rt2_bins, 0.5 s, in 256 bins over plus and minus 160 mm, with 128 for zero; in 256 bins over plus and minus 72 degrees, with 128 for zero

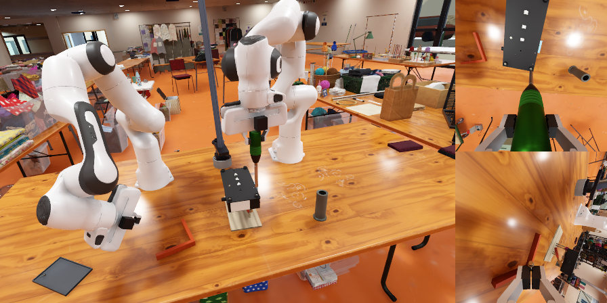R 465 -394 107, -46 60 -65, -40 51 76, 2. L 512 15 348, 0 0 -100, -9 100 0, 35. Camera 1190 -217 651, -88 19 -43, 24 97 -7

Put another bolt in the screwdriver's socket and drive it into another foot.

0 113 193 134 112 170 81 255 128 128 128 128 128 128 174
